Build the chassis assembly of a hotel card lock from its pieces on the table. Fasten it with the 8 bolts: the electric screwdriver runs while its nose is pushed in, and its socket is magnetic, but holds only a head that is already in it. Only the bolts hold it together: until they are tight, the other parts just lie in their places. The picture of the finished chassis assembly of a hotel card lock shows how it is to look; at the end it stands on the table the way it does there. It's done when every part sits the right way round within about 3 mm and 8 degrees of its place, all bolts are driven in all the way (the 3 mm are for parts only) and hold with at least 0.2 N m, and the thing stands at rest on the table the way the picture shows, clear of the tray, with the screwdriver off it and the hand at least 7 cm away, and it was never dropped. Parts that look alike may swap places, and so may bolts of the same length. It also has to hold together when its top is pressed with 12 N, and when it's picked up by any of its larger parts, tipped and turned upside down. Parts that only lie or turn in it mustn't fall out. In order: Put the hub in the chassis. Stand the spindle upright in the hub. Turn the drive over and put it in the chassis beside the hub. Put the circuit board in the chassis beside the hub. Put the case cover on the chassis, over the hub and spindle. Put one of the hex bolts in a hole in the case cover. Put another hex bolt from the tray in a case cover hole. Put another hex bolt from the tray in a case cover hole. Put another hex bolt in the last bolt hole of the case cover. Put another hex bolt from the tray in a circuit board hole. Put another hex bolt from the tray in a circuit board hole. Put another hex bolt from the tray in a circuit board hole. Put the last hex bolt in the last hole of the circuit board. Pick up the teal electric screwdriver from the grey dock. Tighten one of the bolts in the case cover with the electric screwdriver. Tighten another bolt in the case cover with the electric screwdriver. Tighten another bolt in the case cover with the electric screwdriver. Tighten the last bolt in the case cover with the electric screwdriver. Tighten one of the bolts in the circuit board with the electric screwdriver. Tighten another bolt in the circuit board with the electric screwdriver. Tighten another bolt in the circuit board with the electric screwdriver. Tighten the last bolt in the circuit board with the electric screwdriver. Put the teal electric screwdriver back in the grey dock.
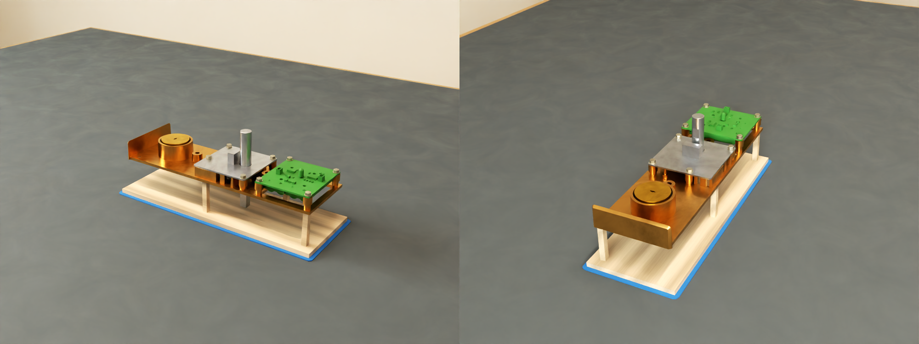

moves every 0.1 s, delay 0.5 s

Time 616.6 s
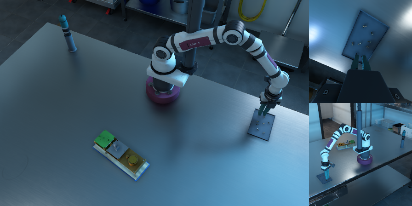C555 R627779429502600502401501513011

R500500500500518500500
R500500500501518500500
R500501499502519500500
R500501500501519501500
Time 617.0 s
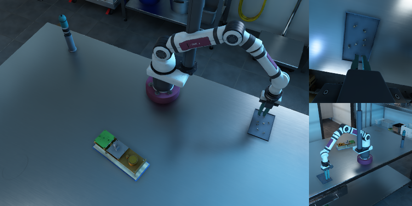C555 R627780428502600503410500543011

R500501500501519501500
R500500500501519500500
R500500500501519500500
R500500500501519501500
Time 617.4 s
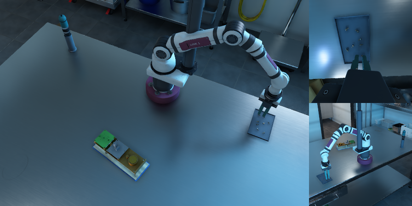C555 R626780428502600504422499563011

R500500500501519501500
R501500500501519501500
R501500500501519500500
R500500500501519501500
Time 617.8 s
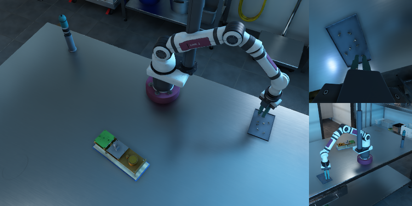C555 R626780428502600505443498582011

R500500500501516501500
R500500500500509500500
R500500500500503500500
R500500500
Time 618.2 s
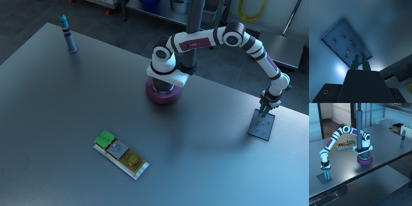C555 R626780428503600506471495596011

hold
hold
hold
hold
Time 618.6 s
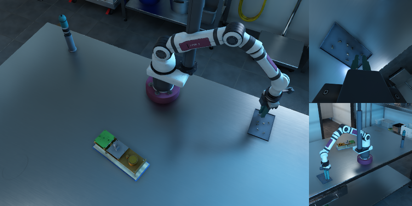C555 R625780428503600506483495598011

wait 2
R500500500500504500500
R500501500500512500500
R500501500501518501500
R500500500501519501500
R500500500501519501500
R499501500501519501500
